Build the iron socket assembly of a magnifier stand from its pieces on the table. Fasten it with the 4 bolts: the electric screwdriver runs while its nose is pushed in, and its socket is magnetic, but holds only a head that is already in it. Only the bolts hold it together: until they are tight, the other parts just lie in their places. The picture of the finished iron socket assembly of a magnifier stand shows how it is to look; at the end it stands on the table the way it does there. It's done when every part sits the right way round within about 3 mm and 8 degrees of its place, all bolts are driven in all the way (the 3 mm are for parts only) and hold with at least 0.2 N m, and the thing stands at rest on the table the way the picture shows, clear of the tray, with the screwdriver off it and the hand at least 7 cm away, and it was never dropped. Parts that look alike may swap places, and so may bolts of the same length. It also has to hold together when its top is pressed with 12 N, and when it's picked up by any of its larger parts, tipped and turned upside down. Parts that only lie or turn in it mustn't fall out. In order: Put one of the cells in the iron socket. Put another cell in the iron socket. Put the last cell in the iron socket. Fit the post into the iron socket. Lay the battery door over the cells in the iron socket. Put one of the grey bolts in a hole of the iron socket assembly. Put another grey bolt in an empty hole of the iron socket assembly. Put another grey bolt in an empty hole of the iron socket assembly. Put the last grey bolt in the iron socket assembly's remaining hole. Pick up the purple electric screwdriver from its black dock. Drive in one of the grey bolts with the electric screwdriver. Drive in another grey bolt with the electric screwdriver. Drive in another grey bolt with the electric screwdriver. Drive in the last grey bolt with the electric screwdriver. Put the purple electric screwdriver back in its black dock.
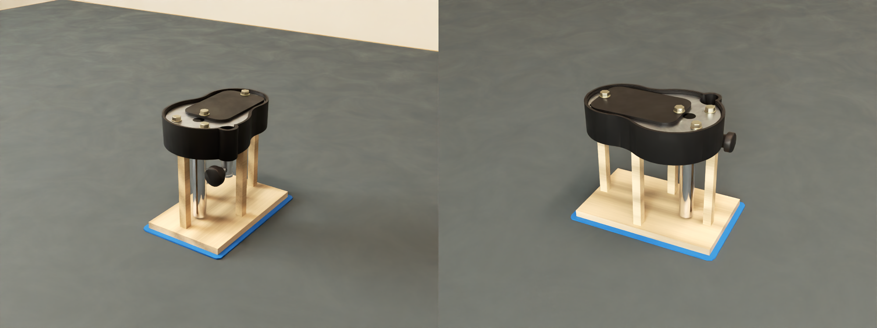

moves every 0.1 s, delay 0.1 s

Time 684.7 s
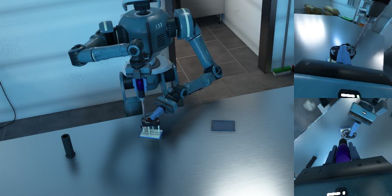C533 R469717616500600500599500483035e401678640 L481755611431519430428499570000e568753704

hold
hold
R500503499
R500504499
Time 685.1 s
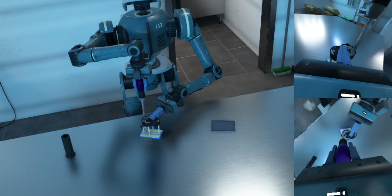C533 R469717616500600500599500483035e401678640 L481755611431519430428499570000e568753704

hold
hold
hold
R500504500
hold
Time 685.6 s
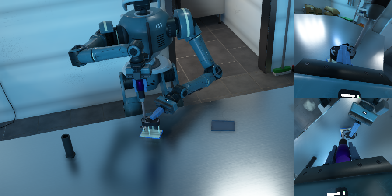C533 R469718616500600500599500483035e401678640 L481755611431519430428499570000e568753704

hold
hold
R500504499
hold
